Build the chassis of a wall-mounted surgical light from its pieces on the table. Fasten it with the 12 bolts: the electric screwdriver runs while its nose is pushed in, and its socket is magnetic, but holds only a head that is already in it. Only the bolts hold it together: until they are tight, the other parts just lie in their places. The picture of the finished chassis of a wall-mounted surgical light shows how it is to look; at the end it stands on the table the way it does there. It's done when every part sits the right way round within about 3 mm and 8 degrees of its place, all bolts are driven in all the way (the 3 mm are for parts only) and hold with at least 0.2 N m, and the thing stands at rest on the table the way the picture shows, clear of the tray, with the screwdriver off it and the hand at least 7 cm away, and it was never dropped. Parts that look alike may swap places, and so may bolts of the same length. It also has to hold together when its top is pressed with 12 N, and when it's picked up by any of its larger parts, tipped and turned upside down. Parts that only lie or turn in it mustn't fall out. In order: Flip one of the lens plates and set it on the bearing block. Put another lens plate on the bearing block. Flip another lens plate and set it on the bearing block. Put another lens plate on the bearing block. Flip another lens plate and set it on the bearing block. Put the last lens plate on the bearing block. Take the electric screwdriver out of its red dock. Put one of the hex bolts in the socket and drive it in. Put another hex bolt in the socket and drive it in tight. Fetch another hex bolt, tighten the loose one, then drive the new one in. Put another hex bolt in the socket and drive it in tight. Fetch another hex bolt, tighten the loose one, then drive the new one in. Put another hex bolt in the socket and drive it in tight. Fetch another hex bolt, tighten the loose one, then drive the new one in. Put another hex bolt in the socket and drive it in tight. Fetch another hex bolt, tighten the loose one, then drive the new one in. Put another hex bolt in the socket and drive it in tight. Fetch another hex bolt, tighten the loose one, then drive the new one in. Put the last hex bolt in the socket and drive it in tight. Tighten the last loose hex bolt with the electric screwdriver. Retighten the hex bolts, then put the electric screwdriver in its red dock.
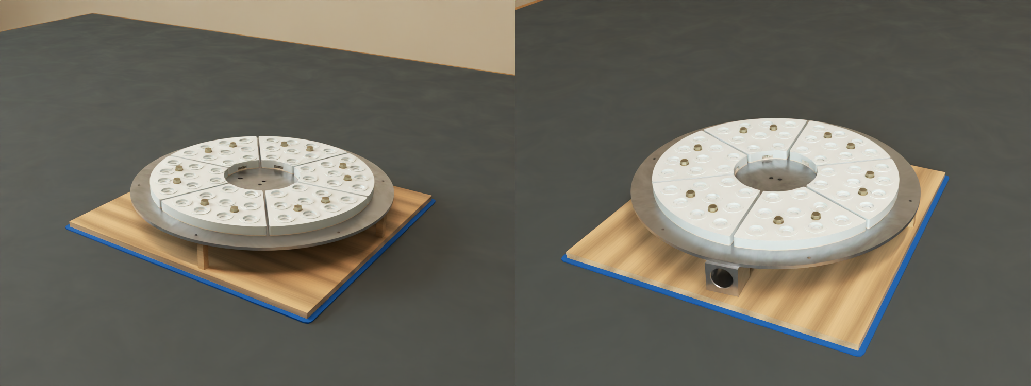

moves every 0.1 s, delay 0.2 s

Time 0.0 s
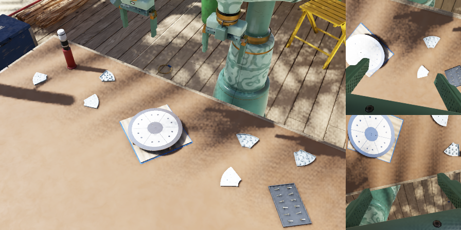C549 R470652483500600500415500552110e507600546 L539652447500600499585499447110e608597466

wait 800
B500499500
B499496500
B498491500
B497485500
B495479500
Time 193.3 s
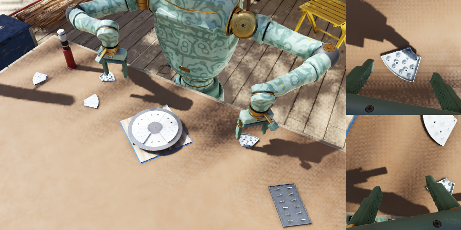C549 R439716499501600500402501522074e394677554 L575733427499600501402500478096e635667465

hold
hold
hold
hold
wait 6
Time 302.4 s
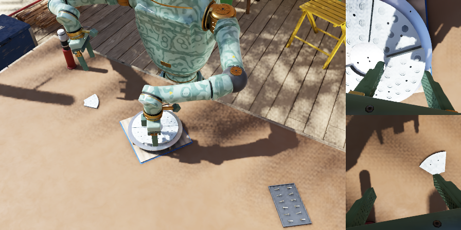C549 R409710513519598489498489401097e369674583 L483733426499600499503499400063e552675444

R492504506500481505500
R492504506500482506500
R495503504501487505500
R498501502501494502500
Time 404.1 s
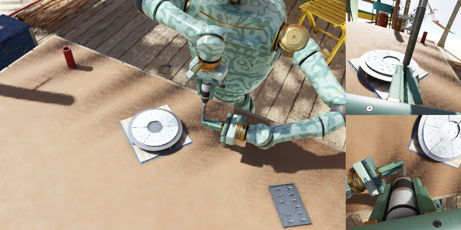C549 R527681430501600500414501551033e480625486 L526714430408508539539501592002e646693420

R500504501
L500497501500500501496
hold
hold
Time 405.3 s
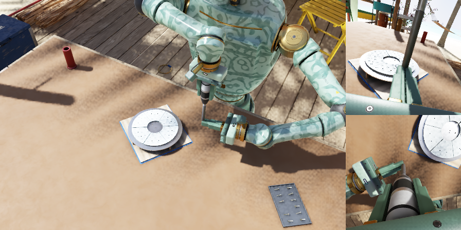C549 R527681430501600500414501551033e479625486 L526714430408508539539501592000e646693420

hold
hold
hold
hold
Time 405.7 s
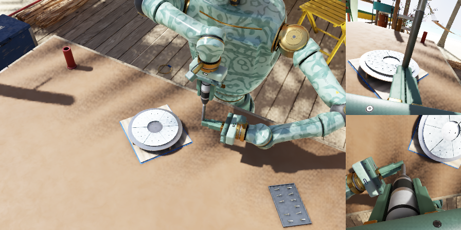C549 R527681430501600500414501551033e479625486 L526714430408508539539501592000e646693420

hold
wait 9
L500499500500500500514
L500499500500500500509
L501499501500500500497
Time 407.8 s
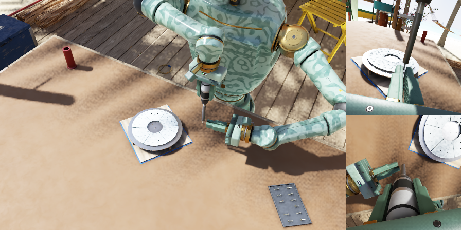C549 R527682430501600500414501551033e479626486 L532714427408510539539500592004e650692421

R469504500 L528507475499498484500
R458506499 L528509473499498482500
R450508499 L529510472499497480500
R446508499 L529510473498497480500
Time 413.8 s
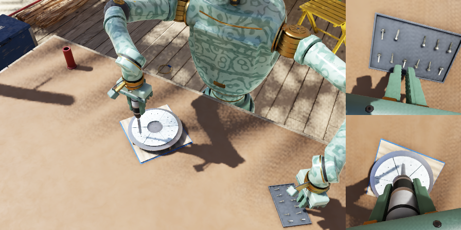C549 R468698429500600500414500551033e450643500 L604738359500600501490499599009e647665415

hold
hold
hold
hold
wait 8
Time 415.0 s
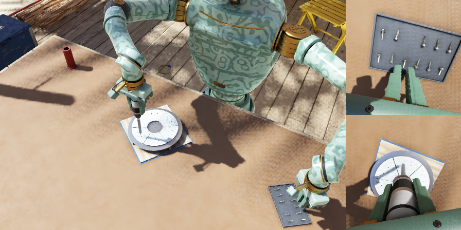C549 R468698429500600500414500551033e450643500 L604738359500600501490499599009e647665415

hold
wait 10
R501500500 L500501501
R501503500 L500503501
R501505500 L501505501
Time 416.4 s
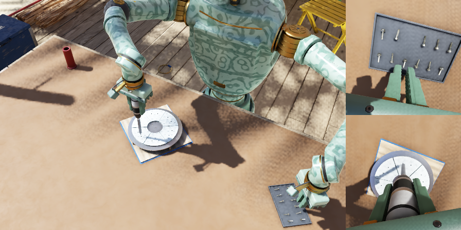C549 R468698429500600500414500551033e450643500 L604738359500600501490499599009e647665415

L501508501
L501509501500499499500
R501498501 L500508501
L500506501499500500500
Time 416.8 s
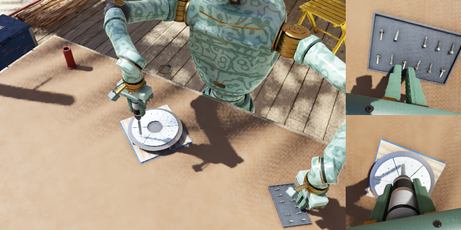C549 R468700429500600500414500551033e450644499 L604740359500600501490499599009e647666415

L500504501
L501502501
hold
L500500500500500500497
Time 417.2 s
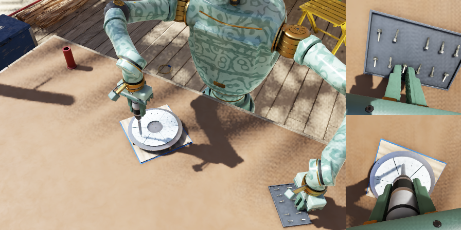C549 R468700429500600500414500551033e450644500 L604743359501600501489500599009e647667415

hold
L500500500500500500497
hold
hold
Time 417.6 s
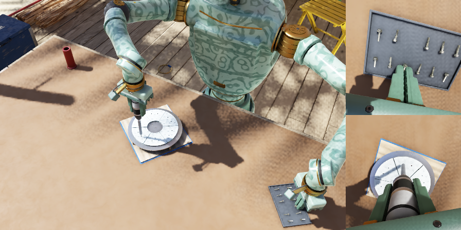C549 R468700429500600500414500551033e450644499 L604743359501600501489499599002e647667415

L501500501500500500509
hold
hold
hold
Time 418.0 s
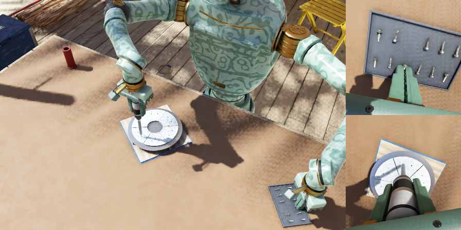C549 R468700429500600500414500551033e450644499 L604743359501600501489499599002e647667415

hold
L500500500500500500509
hold
hold
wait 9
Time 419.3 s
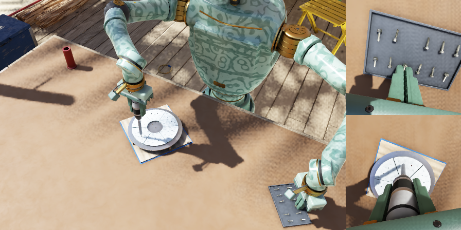C549 R468700429500600500414500551033e450644499 L604743359501600501489499599002e647667415

hold
hold
hold
hold
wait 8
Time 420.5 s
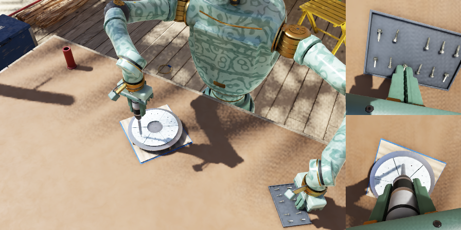C549 R468700429500600500414500551033e450644499 L604743359501600501489499599002e647667415

hold
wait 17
R500499501
R500501501
R501503501
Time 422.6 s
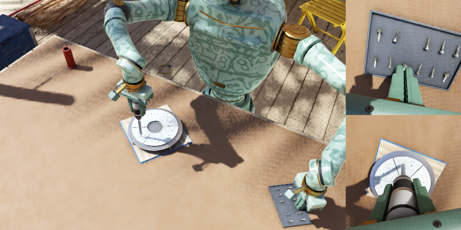C549 R468700429500600500414500551033e450644499 L604743359501600501489499599002e647667415

R501502501
hold
R500499500
hold
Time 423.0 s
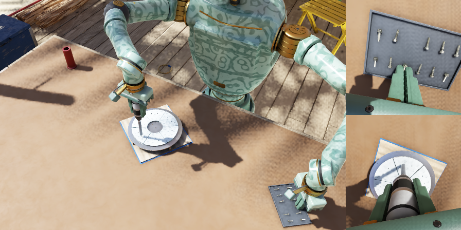C549 R469701429500600500414500551033e449644500 L604743359501600501489499599002e647667415

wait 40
R500499501
R500502500
R500504500
hold
hold
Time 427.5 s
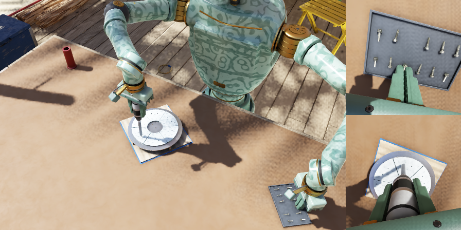C549 R468702429500600500414500551033e449645499 L604743359501600501489499599002e647667415

hold
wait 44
R500501501 L500497501
R500503501 L500493501
R500505501 L497487504500501502500
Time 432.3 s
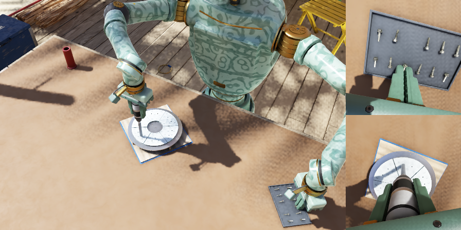C549 R468702429501600500414500551033e449645499 L604743359501600501489499599002e647667415

R500506500 L492483508501502504500
L484483514502503508500
L478485519504504512500
R500504501 L472489525505505516500
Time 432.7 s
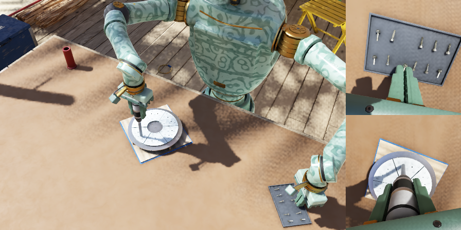C549 R469703429500600500414500551033e449646499 L603739361498600501490499600002e649665416

L469491528505505518500
L468491529505506518500
R500504500 L467491529505506519500
L467491529505506519500
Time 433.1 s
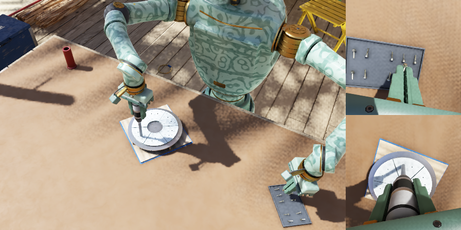C549 R469703429500600500414500551033e449646499 L592734370478597507498492600002e654666419

L468491529505506519500
R500504501 L468490529505506519500e506503505
L468490530505506519500
L469490530504506519500
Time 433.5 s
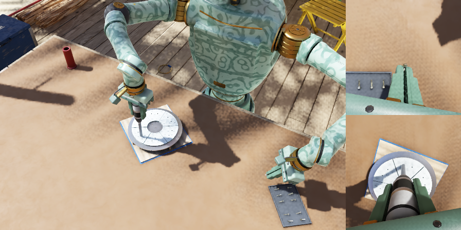C549 R469703429500600500414500551033e449646499 L579730383455588517510486598002e658668421

R500505500 L469491529503505520500
L469490529503504520500
L469489529503503520500
L468489529502503520500
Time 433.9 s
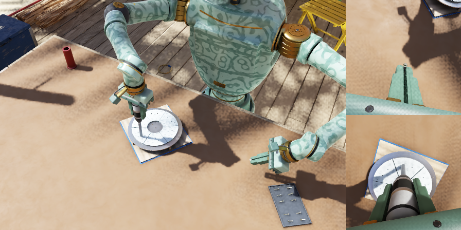C549 R469704429500600500414500551033e449646499 L566726395436572526522484596002e659670423

L468488528501503520500
L469488528501503521500
L470488528502502521500e495514498
R500504501 L471489528502502520500
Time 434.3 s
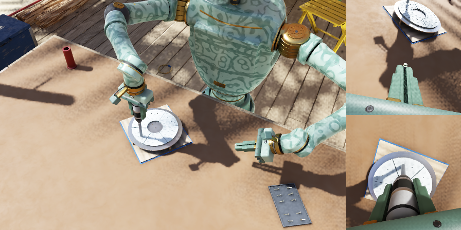C549 R469704429500600500414500551033e449646499 L553721408420551532531489595002e659675423

L472490528501503519500
L474490526501503518500
L477491522502502516500
L484493516501501512500
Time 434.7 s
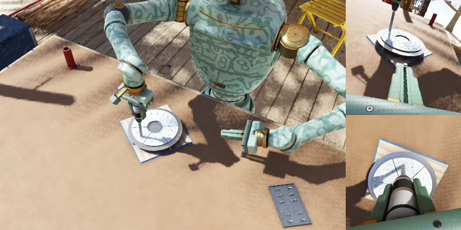C549 R469704429500600500414500551033e449646499 L542716420411526537537496593002e657682423

L490496510501501508500
R500504501 L495498505
hold
hold
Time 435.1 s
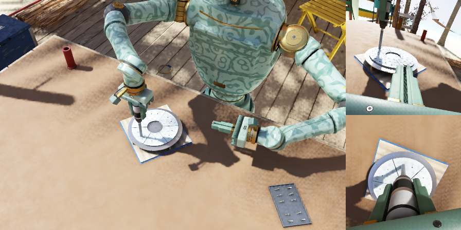C549 R469704429500600500414500551033e449646499 L535713427408509539539501592002e653690423

R500504500
hold
hold
R500501501
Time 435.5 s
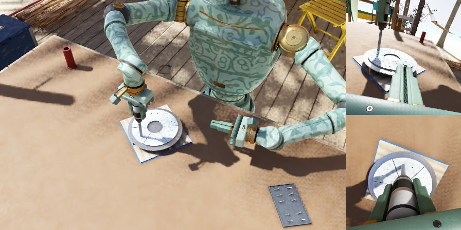C549 R469704429500600500414500551033e449646499 L534713427408508539539501592002e653691423

R500498501
R500498501
hold
hold
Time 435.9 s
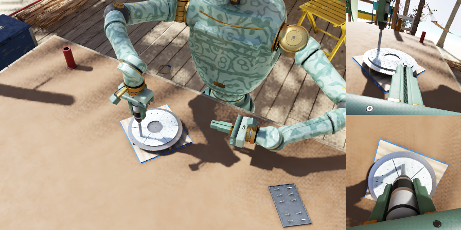C549 R469703429500600500414500551033e449646499 L534713427408508539539501592002e653691423

hold
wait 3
R500498501
R500496501
R500491501
